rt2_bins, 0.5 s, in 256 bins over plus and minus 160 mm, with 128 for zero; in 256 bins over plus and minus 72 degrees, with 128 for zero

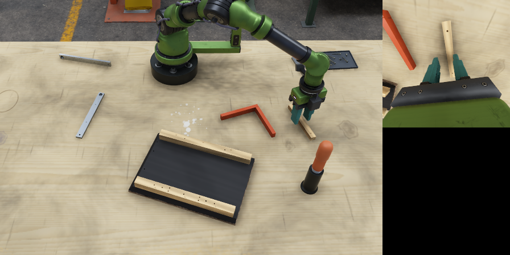R 268 405 38, 0 0 -100, -36 93 0, 34. Camera 1101 52 983, -64 1 -77, 1 100 0

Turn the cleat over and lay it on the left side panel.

0 124 134 128 128 128 125 155
